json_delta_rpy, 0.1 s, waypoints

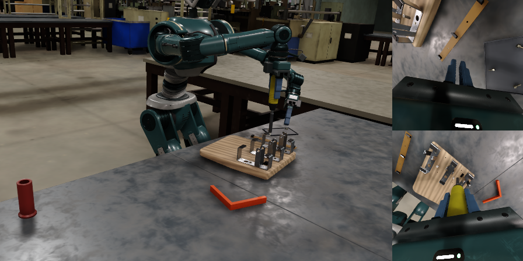R 537 -236 1052, 2 0 -100, 71 -70 2, 33. L 484 135 845, 9 -49 -87, -37 80 -48, 9. Base. Camera 979 -1503 1353, -48 81 -33, 85 53 5

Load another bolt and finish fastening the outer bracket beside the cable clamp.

{"right": {"position": {"x": 3.9, "y": -52.0, "z": -16.7}, "rotation": {"roll": 0.5, "pitch": 0.7, "yaw": -0.1}, "grip": 0.00}, "left": {"position": {"x": -9.9, "y": 32.5, "z": -14.1}, "rotation": {"roll": 16.7, "pitch": -2.8, "yaw": -23.3}}, "base": {"forward": -0.1, "left": 0.3, "turn_left": 0.0}}
